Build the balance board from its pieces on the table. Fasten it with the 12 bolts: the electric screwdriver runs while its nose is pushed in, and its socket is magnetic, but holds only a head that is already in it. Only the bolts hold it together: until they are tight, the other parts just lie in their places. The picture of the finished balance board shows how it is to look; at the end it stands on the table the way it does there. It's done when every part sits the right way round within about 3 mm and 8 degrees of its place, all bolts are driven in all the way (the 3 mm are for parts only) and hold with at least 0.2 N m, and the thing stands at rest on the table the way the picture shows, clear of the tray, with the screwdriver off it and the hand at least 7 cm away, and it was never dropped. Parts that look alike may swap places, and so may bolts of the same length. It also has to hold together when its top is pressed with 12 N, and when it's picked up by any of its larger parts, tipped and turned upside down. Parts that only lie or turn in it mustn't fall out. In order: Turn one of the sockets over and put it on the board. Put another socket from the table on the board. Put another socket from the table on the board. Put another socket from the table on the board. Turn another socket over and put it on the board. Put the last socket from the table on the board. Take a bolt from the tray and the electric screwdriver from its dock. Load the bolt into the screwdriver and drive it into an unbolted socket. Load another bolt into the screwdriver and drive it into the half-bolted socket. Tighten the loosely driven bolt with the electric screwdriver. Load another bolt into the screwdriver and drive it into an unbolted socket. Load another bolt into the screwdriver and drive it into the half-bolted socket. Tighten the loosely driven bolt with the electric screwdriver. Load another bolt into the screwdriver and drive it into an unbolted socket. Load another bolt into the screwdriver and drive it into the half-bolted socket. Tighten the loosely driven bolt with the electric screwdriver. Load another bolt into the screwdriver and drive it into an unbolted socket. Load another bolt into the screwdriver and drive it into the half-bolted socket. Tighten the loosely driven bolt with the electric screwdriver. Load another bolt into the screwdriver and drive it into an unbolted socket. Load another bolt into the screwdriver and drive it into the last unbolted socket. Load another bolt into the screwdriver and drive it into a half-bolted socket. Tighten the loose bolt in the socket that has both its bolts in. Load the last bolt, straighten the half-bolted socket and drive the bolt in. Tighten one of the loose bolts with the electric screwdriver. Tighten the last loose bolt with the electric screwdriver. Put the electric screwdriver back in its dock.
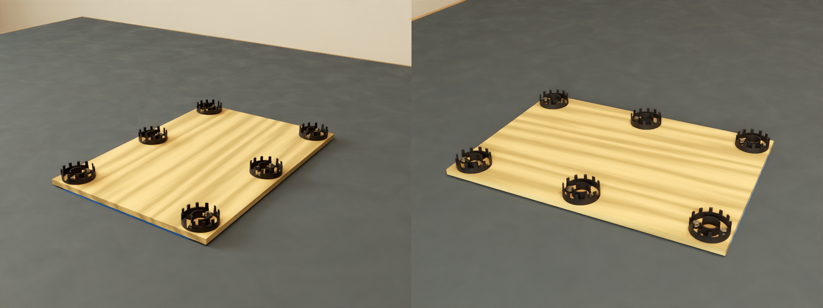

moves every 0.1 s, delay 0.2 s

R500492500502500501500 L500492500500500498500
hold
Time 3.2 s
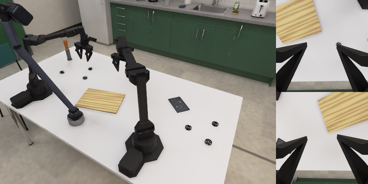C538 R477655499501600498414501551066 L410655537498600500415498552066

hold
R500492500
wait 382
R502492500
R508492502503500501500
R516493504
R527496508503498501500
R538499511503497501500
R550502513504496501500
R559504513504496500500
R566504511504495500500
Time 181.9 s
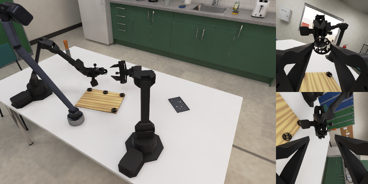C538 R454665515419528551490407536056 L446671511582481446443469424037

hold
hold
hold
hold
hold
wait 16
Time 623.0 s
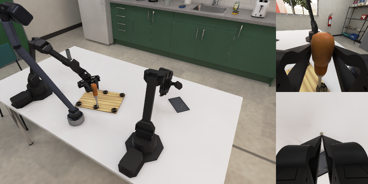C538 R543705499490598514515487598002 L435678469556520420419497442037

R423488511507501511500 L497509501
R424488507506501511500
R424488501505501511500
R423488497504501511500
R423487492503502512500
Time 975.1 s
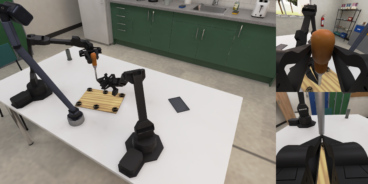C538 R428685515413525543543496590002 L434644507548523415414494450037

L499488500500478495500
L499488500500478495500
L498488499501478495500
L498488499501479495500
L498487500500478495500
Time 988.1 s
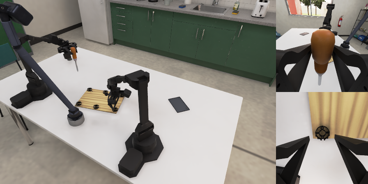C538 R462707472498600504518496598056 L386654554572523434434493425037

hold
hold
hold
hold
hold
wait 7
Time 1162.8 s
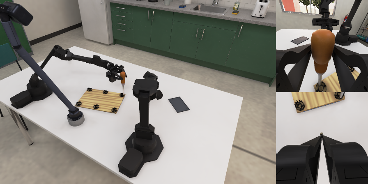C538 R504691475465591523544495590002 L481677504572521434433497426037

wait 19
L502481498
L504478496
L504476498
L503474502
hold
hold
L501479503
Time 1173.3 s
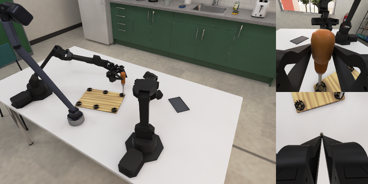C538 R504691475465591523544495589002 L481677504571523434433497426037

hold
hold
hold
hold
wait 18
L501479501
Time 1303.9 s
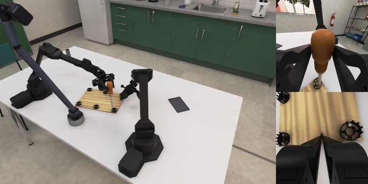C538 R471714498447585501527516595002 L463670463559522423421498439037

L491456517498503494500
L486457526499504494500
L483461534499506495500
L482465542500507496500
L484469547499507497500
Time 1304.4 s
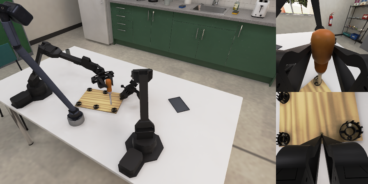C538 R471714498447585501527516595002 L459667469555523420418498443037

L491474551499507498500
L499477553499505498500
L509477551499504497500
L518481549499503497500
L523483546
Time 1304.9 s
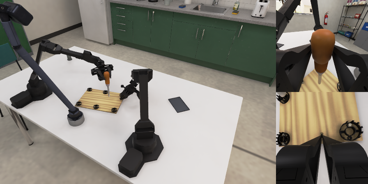C538 R471714498447585501527516595002 L456665485548524416414496450037

L526482542500502496500
L529482536
L530483529
L529486522
L525489514
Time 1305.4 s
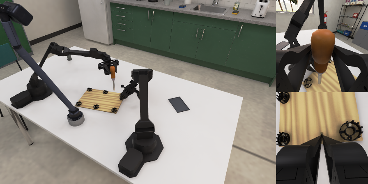C538 R471714498447585501527516595002 L465665502546524414412495452037

L520493507
L514495501
L509498497499501496500
L505499495
L503496493
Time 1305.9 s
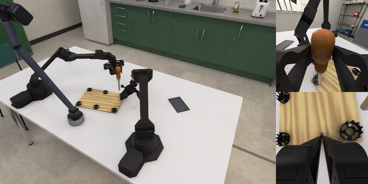C538 R471714498447585501527516595002 L473670507545525414412496452037

L501490493
L501486493
hold
L500485496498500497500
hold
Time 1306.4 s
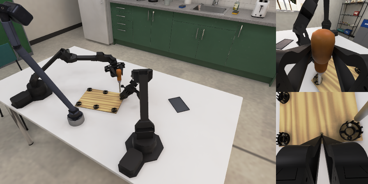C538 R471714498447585501527516595002 L474674506545525414412496453037

hold
hold
hold
hold
hold
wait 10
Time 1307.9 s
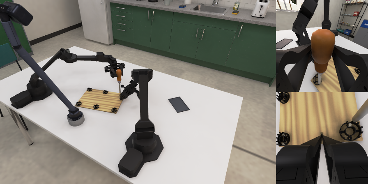C538 R471714498447585501527516595002 L474674506545525414412495453037

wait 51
L501482496
L501484495
L502485493
L503487492
L503489491
L502488493
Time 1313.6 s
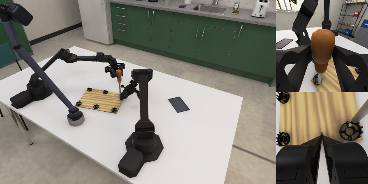C538 R471714498447585501527516595002 L474675505545524414412496452037

hold
L502483497
hold
hold
L501482498
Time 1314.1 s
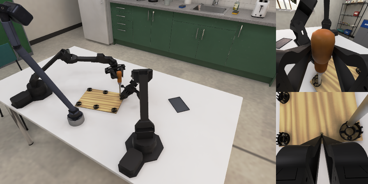C538 R471714498447585501527516595002 L474677504545525414412495453037

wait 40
L501481499
L501483502
L501484503
hold
hold
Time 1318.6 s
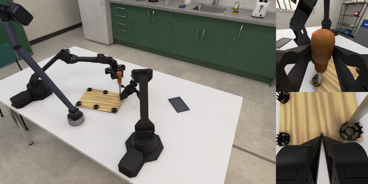C538 R471714498447585501527516595002 L474677504545525414412495453037

hold
L502483502
hold
L503483502
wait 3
L502483501
hold
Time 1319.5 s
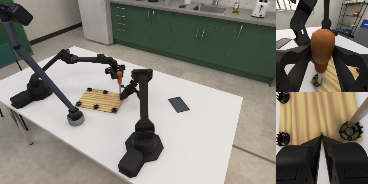C538 R471714498447585501527516595002 L474677504545524414412495453037

hold
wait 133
L500480497
L499478495
L499476493
L497474491
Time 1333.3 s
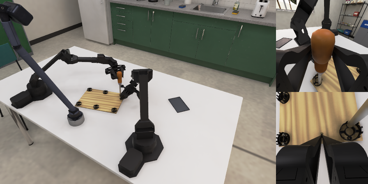C538 R471714498447585501527516595002 L475678505545524414412495453037

L497473490
L497473489
L497472489
L496472489
hold
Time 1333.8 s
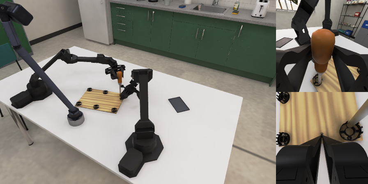C538 R471714498447585501527516595002 L475678505546524415413495452037

hold
hold
L497472489
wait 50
L497473490
L497474491
L497477491
L497480491500502497500
L497483491
L497486491499502498500
L497487490
L497487489499502499500
hold
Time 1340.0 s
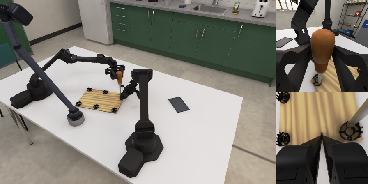C538 R471714498447585501527516595002 L474678505546524415413495451037

L497488488
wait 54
L497483489500500498500
L498478491500498496500
L498475491500492495500
L499475492500487494500
L500475493500482494500
L500475493500479494500
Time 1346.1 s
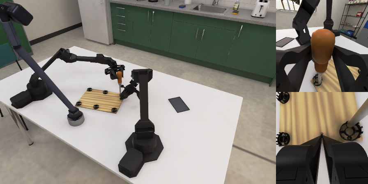C538 R471714498447585501527516595002 L475678505551524417416496447037

L500476493500478494500
L499476494500478494500
L499477494500481495500
L498478494501485496500
L498478494501491496500
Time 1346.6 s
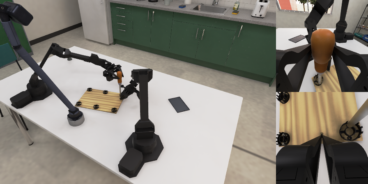C538 R471714498447585501527516595002 L475678506573523436434497425037

hold
hold
hold
hold
hold
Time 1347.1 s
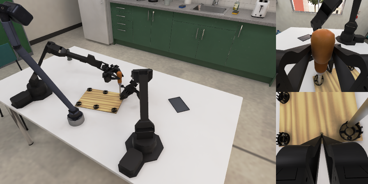C538 R471714498447585501527516595002 L475678506580524445443498418037

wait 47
L499479494
L500483493498503497500
L502487492498506498500
L502488491497512498500
L502487490497517499500
L500487488498522499500
L499487486499524498500
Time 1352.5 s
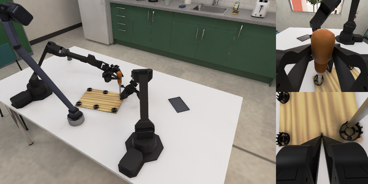C538 R471714498447585501527516595002 L475678506576524440439497421037

L498487486499525498500
L498486487499525498500
L498487487499524499500
L497487488499523499500
L497487489499519499500
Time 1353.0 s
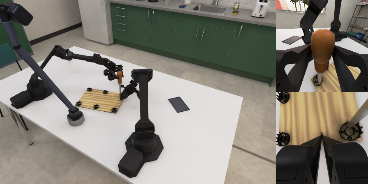C538 R471714498447585501527516595002 L474678505556524420419496442037

L497488490499515499500
hold
hold
hold
hold
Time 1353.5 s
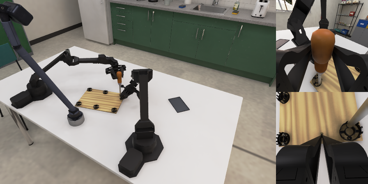C538 R471714498447585501527516595002 L474678504539523411409496459037

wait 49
L498485493499502499500
L497478494500501497500
L497476494
L497476493
L496477492
L496478491500502497500
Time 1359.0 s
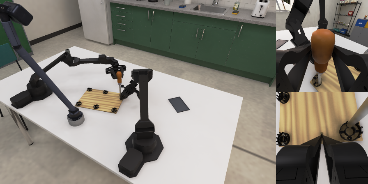C538 R471714498447585501527516595002 L474678504538523411409496460037

L495479490499502498500
L495479488499503498500
L494480487
L494480487499503499500
hold
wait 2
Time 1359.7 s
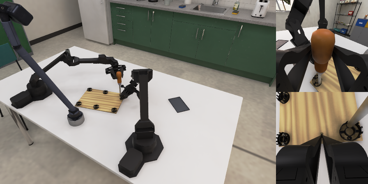C538 R471714498447585501527516595002 L474678504538524411409497460037

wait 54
L496481489499502499500
L496484490
L495495490499502500500
L495505490500502502500
L495509490500502503500
L495510490
L495510490
L495507489
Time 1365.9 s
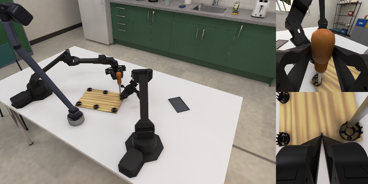C538 R471714498447585501527516595002 L473679504539523411409497459037

L496494488501503502500
L497481487501503500500
L497474487501503499500
L497473487500503498500
L497473488
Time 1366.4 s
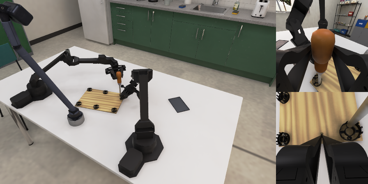C538 R471714498447585501527516595002 L473678504539523411409497460037

hold
hold
hold
L497473490
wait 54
L497476491498501498500
L497481492499501498500
L497490492499501499500
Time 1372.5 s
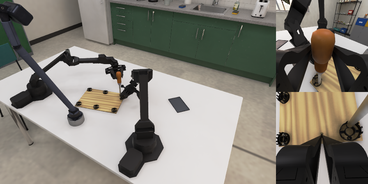C538 R471714498447585501527516595002 L473678504538524411408497460037

L496501492500502501500
L496509491500502502500
L497512490500502503500
L496514489500502504500
L495513488500503504500
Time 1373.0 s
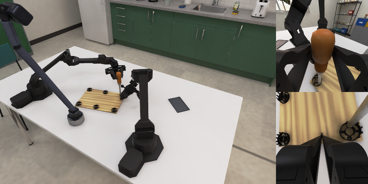C538 R471714498447585501527516595002 L473679504538524411408497460037

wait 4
L496504488500503503500
L497491487500503501500
L497483487500503500500
L497478487500503499500
L497479487
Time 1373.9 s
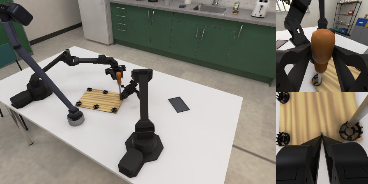C538 R471714498447585501527516595002 L473679504538524411408497460037

hold
L497479488
hold
hold
hold
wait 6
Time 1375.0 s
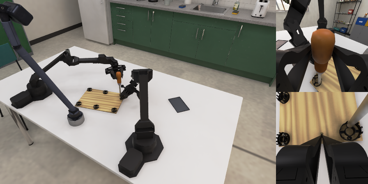C538 R471714498447585501527516595002 L473678503538525411408498460037

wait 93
L498478490498501498500
L499476492498499497500
L500474494499495496500
L501474495499490495500
L501475496500486494500
L501475497500483494500
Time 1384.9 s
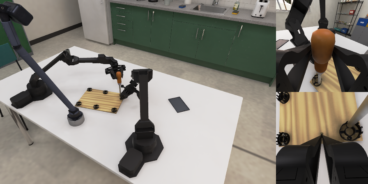C538 R471714498447585501527516595002 L474678504542525413410497456037

L501476497500481494500
L501476498500480494500
L501476498500481495500
L500477498501485495500
L499477498501489495500
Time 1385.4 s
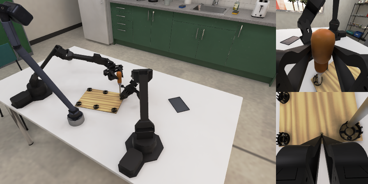C538 R471714498447585501527516595002 L474678505563524426424497435037

hold
hold
L499477498500499496500
hold
hold
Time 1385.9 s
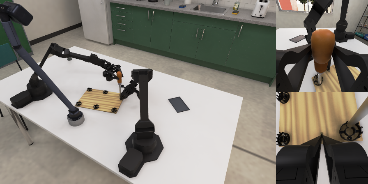C538 R471714498447585501527516595002 L474678505570524433431498428037

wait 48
L499478497
L499480497
L498484497500501497500
L498495496500501499500
L497507496500501501500
L497512495500501502500
L496516493
L496515493
L496514493501502503500
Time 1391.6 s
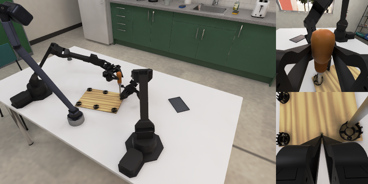C538 R471714498447585501527516595002 L474678505570524433431499428037

L496513492501502503500
L496513492
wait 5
L497505493501502502500
L499492494500502500500
L500482495500501498500
L500476495500501497500
L501474494500501496500
L501473495500501495500
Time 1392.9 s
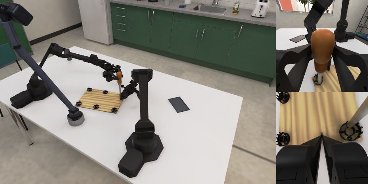C538 R471714498447585501527516595002 L474678505570524433431498428037

L501473495
hold
hold
hold
hold
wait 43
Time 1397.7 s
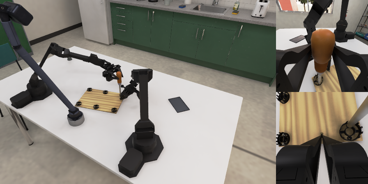C538 R471714498447585501527516595002 L474678505570524432431499428037

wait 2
L502476497499501496500
L505483500498503498500
L508486501497506501500
L511488502496510503500
L512487501497511504500
L510487500498511503500
L507487500499508502500
hold
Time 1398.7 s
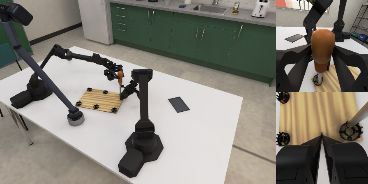C538 R471714498447585501527516595002 L477678506562526426425491435037

hold
L502487501500501498500
hold
hold
hold
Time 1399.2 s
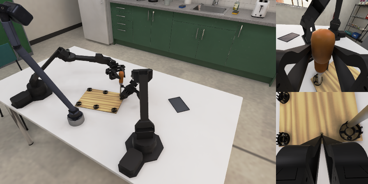C538 R471714498447585501527516595002 L478678506557527422421489439037

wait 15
L502487502499500498500
L504487502499500499500
L506488503499500500500
L507488503499499501500
L508488503499499501500
L507488504499499501500
